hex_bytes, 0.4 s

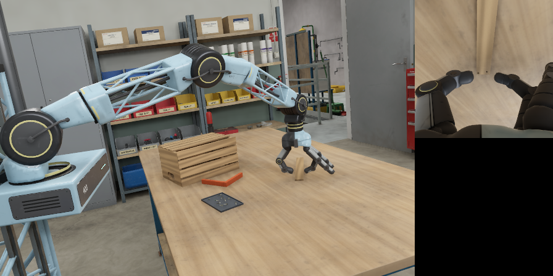R 313 458 1291, 0 100 0, 96 0 -27, 41, tips 0 -33 158, 30 125 157, 0 31 161, -30 123 159. Base. Camera 1250, -3 20 98, 99 13 0

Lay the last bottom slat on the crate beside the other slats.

803800843800800800BB2800800800800800800800800800800800800800800800
